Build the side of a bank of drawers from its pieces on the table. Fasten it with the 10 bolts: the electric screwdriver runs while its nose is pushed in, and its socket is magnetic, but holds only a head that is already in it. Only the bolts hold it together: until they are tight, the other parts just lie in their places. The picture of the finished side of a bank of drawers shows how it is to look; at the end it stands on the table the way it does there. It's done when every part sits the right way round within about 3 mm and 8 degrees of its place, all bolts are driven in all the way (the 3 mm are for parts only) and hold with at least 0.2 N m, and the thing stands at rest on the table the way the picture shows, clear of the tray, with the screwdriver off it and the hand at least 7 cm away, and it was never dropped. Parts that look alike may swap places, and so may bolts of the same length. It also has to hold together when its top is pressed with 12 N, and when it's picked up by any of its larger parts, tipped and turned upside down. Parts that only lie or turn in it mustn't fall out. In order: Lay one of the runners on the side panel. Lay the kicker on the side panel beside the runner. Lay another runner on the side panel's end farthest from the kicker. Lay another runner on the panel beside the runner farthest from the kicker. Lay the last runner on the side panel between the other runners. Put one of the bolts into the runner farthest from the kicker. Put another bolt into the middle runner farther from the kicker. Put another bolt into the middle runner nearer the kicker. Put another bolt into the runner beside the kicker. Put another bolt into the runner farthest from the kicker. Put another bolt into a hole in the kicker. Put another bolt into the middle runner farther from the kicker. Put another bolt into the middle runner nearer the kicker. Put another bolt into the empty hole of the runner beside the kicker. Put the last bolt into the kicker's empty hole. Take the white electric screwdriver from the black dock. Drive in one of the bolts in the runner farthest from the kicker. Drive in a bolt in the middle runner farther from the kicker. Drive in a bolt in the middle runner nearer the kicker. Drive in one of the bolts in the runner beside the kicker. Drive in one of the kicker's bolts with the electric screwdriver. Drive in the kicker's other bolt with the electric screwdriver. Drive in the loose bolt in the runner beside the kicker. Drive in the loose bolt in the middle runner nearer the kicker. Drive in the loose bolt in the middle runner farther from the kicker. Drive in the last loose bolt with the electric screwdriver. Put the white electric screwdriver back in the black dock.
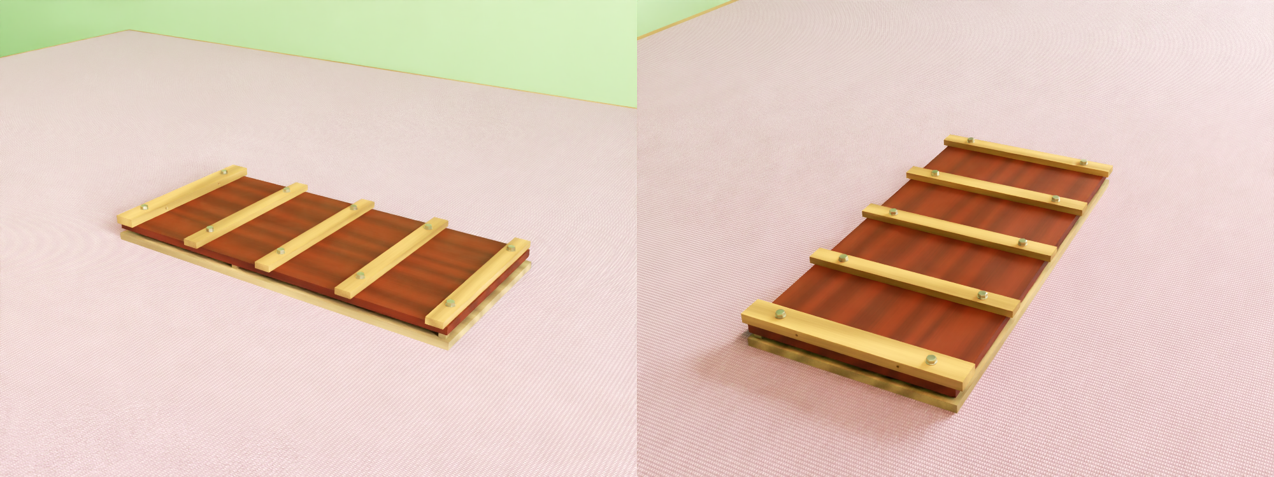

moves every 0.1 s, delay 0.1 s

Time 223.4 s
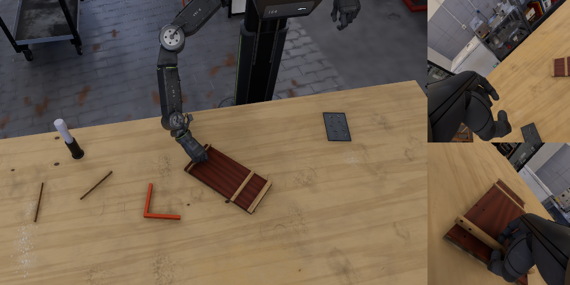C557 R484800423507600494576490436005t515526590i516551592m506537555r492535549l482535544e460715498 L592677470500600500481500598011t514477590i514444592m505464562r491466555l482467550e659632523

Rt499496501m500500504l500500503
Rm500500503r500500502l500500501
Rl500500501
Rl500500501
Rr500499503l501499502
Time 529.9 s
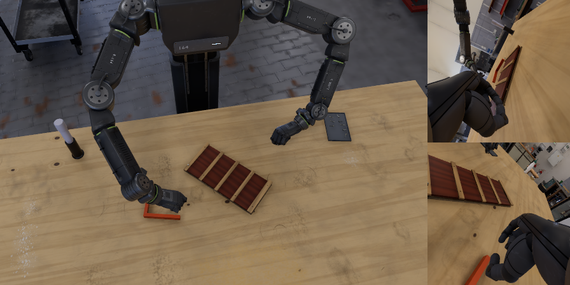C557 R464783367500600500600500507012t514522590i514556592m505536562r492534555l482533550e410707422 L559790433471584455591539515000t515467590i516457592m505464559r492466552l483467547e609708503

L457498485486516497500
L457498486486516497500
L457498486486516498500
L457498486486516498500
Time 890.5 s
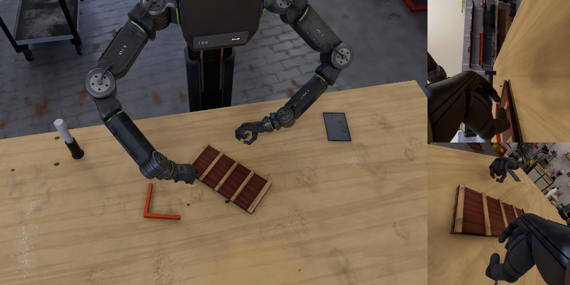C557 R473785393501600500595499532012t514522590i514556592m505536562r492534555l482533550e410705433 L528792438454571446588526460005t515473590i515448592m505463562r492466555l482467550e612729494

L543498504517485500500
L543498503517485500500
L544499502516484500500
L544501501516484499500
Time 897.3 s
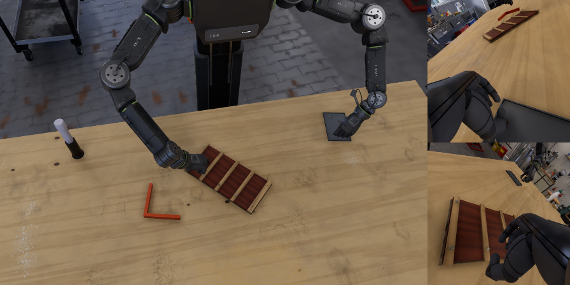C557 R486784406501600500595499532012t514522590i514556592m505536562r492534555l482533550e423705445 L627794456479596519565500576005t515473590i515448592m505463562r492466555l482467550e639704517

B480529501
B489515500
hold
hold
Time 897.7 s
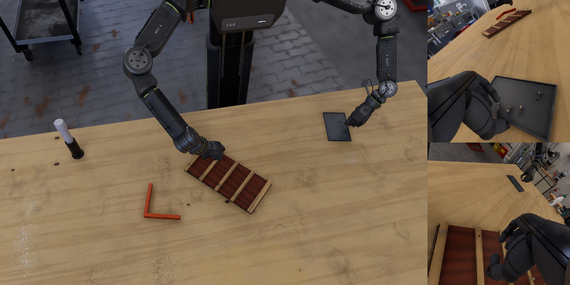C557 R498784417500600500595500532012t514522590i514556592m505536562r492534555l482533550e434705455 L639795467478596518565500576005t515473590i515448592m505463562r492466555l482467550e650704527

hold
hold
hold
hold
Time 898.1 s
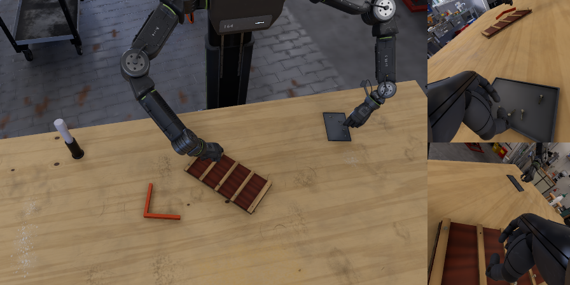C557 R496785416501600500595499532012t514522590i514556592m505536562r492534555l482533550e434705455 L638794466479596519565499576005t515473590i515448592m505463562r492466555l482467550e650704527

hold
hold
hold
hold
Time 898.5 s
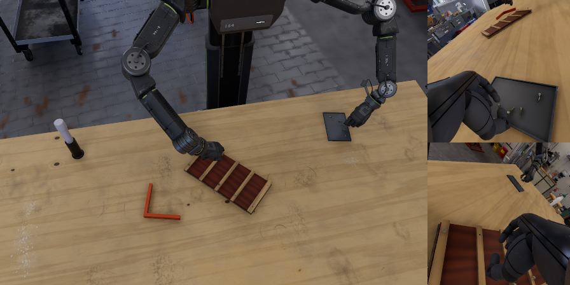C557 R497785416501600500595499532012t514522590i514556592m505536562r492534555l482533550e434705455 L638794466478596519565500576005t515473590i515448592m505463562r492466555l482467550e650704528

hold
hold
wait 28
L499500501
L498503501
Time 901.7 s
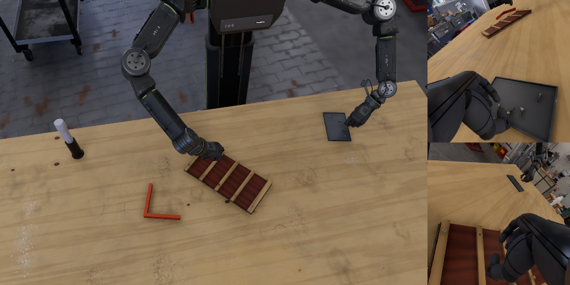C557 R497785416501600500595499532012t514522590i514556592m505536562r492534555l482533550e434705455 L638794466478596519565500576005t515473590i515448592m505463562r492466555l482467550e650704528

L497507501
L495511501
L493514501499500499500
L493516501
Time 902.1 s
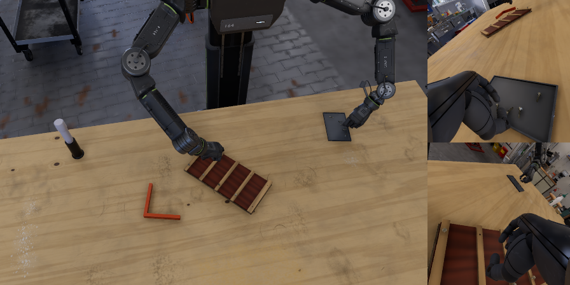C557 R497785416501600500595499532012t514522590i514556592m505536562r492534555l482533550e434705455 L637797467478596519565500576005t515473590i515448592m505463562r492466555l482467550e650705527

L494516502
L496513502
L497509501
L499506501
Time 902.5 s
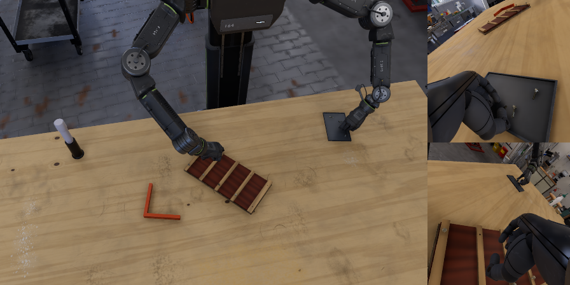C557 R497785416501600500595499532012t514522590i514556592m505536562r492534555l482533550e434705455 L635803467479596518565500576005t515473590i515448592m505463562r492466555l482467550e648709525

L499504501
hold
hold
Lt500498501i500502501
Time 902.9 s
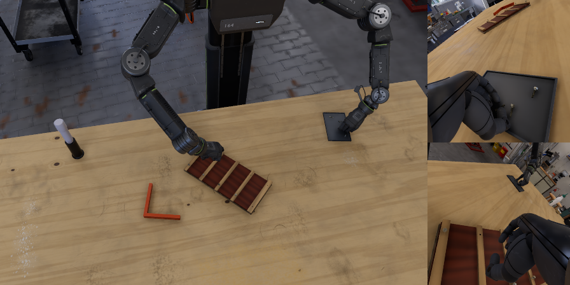C557 R497785416501600500595499532012t514522590i514556592m505536562r492534555l482533550e434705455 L635804467479596518565500576005t515473590i515448591m505463562r492466555l482467550e648710525

Lt499495501i500504501
Li500504501
Li500505500
Lt500498500i501505500
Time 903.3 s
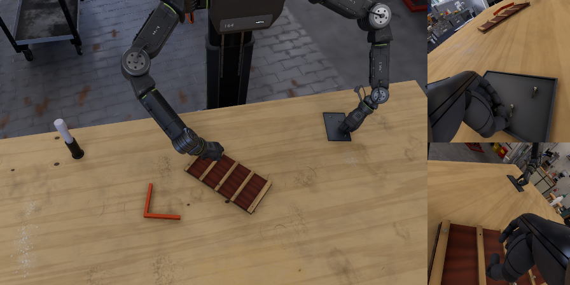C557 R496785416501600500595499532012t514522590i514556592m505536562r492534555l482533550e434705455 L635804467479596518565500576000t515469590i515452591m505463562r492466555l482467550e648710525

hold
Lt500498501i501503500
Lt500501500i500501500
Lt500500499i500501499m500500498r500500498l501500498
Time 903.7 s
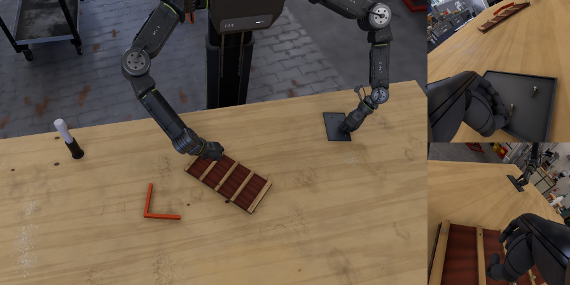C557 R497785416501600500595499532012t514522590i514556592m505536562r492534555l482533550e434705455 L635804467479596518565500576000t515468590i516456591m506463562r492466555l482467550e648710525

Lt500498499i500502499m500500497
Lt500498500r500500497
Lm500500497l500500498
Lr500500498
Lm500500498r500499498
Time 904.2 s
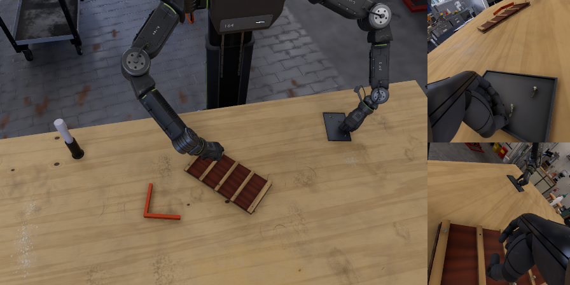C557 R497785416501600500595499532012t514522590i514556592m505536562r492534555l482533550e434705455 L635804467479596518565500576000t515468589i516456591m506463558r492466552l482467547e648710525

Ll500499499
Lm500500499
hold
L500501501
L500499501
L500496501
L500492501
L499487501t500498499
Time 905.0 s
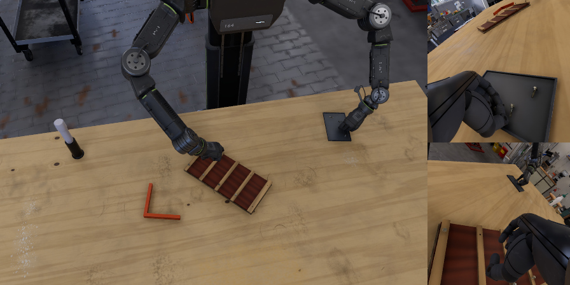C557 R497785416501600500595499532012t514522590i514556592m505536562r492534555l482533550e434705455 L635804467479596518565500576000t515468590i516456591m506463556r492465551l482466546e648710525

L499484501i500502499
L499484501
L500486501
L500491501
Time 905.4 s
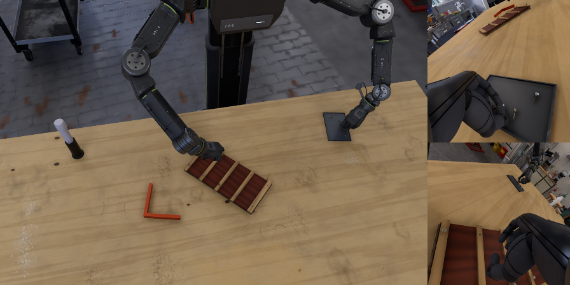C557 R497785416501600500595499532012t514522590i514556592m505536562r492534555l482533550e434705455 L635799467479596518565500576000t515468590i516456591m506463556r492465551l482466546e649706527

hold
hold
hold
hold
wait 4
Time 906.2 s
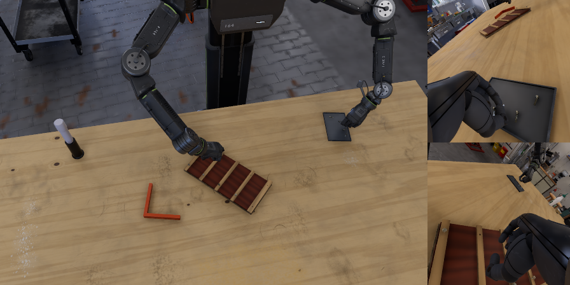C557 R497785416501600500595499532012t514522590i514556592m505536562r492534555l482533550e434705455 L636797467479596518565500576000t515468590i516456591m506463556r492465551l482466546e650705528

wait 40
R502499500 L499497500
R507498497500502500500 L499494500i500501500
R514496492500504500500 L498492500499500500500t500499500m500500501
R522494488500506500500 L497490498498501499500r500500501l500500501
R528492485500507500500 L495491495496503498500
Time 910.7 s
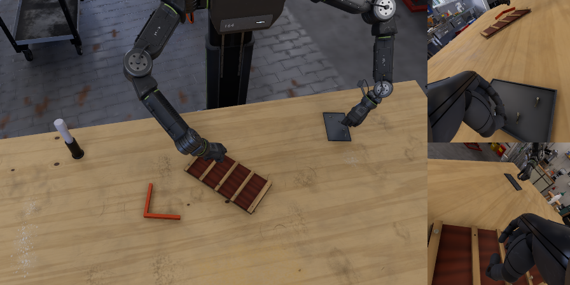C557 R500784414501600500596499529012t514522590i514556592m505536562r492534555l482533550e436705455 L635795467479596517565500576000t515467590i516456592m506463557r492465551l482466546e650704528

R533491483499508500500 L493492492494504498500m500500501
R535491481499509500500 L491494490492505498500l500501501
R536491480499509500500 L491496489491506497500m500500501r500500501
R537491479500509500500e534498487 L490497489490507497500
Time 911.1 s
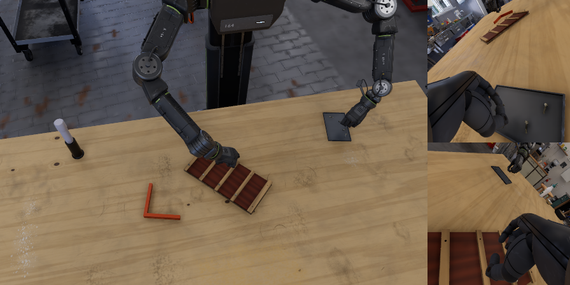C557 R512781408500600500598500519012t514522590i514556592m505536562r492534555l482533550e444705450 L633793463483598511569504573000t515467590i516456592m506463558r492465552l482467547e651703529

R537490479499509500500 L490498489490507496500
R536490480499509500500 L490498489490507497500m500500501
R534490481499509499500 L490498489490507497500
R529492485499508499500 L489498488489507497500
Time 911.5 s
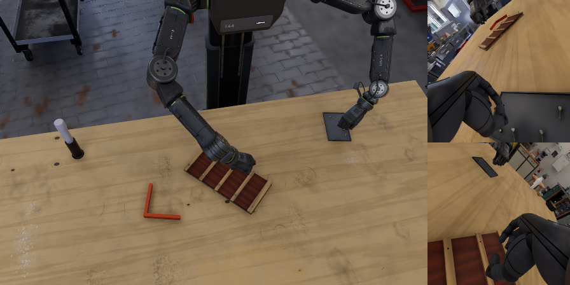C557 R525778400500600500600500508012t514522590i514556592m505536562r492534555l482533550e456705446 L630792459487599500575509566000t515467590i516456592m506463559r492465552l482467547e650704528

R523494489499506500500 L489497488489506496500
R515496493499504500500 L489497488490506496500
R508498496 L489497488490507496500
R502499499 L489498488490507497500
